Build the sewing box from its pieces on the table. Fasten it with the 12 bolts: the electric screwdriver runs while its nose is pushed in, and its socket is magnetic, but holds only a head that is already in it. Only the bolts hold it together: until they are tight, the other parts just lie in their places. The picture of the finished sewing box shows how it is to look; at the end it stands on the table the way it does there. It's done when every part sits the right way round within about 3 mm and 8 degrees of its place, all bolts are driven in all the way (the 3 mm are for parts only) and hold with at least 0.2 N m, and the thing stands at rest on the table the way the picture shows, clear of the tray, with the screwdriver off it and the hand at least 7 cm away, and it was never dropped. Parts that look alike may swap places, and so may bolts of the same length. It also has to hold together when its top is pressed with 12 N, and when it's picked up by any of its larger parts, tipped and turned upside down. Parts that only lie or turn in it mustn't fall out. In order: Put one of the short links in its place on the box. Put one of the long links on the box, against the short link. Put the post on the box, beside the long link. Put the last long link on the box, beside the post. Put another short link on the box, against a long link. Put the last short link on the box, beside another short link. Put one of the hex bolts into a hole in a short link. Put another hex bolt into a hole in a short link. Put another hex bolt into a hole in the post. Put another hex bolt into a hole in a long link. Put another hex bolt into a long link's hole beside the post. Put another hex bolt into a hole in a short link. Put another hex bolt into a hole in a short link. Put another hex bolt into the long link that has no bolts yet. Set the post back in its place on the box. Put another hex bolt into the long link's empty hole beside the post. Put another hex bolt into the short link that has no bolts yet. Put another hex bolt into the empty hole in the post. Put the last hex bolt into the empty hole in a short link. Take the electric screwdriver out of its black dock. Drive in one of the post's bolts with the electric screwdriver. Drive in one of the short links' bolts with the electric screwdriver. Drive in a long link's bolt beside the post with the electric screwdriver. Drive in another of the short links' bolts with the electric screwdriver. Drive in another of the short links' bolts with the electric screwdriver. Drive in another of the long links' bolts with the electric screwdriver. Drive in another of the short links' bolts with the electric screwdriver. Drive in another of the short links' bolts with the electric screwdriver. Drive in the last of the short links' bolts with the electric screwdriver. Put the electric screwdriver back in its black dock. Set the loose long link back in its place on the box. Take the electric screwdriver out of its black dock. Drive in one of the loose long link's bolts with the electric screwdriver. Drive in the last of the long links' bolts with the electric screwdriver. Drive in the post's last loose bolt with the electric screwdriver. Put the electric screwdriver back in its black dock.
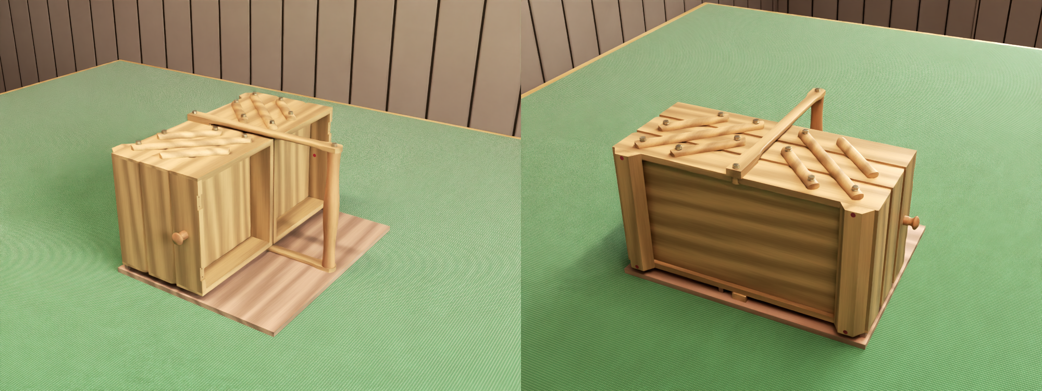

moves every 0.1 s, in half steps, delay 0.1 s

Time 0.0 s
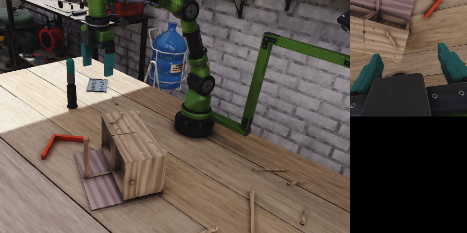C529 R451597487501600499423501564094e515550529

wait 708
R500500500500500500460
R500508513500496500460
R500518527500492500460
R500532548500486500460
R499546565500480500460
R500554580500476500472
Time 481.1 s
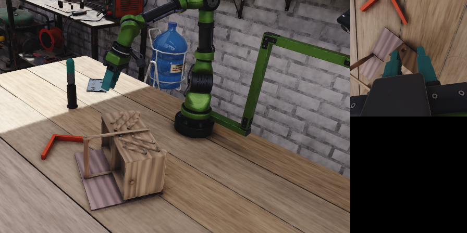C529 R454621509471595492535519592029e535544552

R470498566495538497500
R472502563495538497500
R474504565497538497500
R474502565497538497500
R472500563495538497500
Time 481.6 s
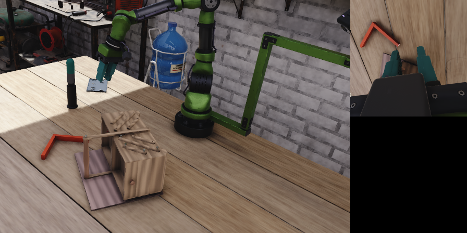C529 R447621526472596498565520573029e535544549

R473502563495538497500e486504433
R474500565495538497500
R473498567495536497500
R473498567495536497500
R472498565495538497500
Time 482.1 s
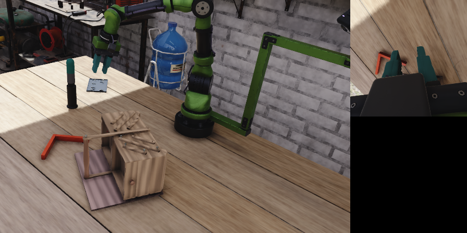C529 R439621544475597502587521546029e529546533

R472500565495538497500
R474502565495538497500
R473502563497538499500
R473504563497538499500
R475508562497538497500
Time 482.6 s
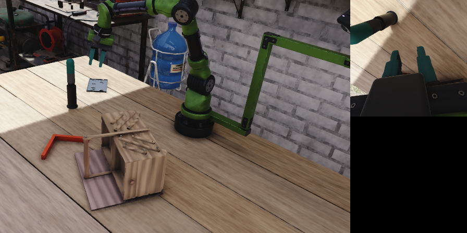C529 R432621561479598506597520511029e515551526

R477510562495538497500
R479514559495536497500
R480516557495538497500
R481520554495538497500
R481522552496538499500
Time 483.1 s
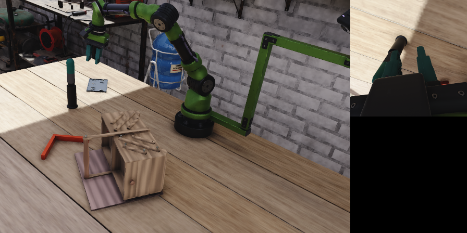C529 R426625577485599508596516476029e499559527

R480526550497538499500
R480530550497538499500
R481534548496538499500
R483538545496538499500
R482542543496536499500
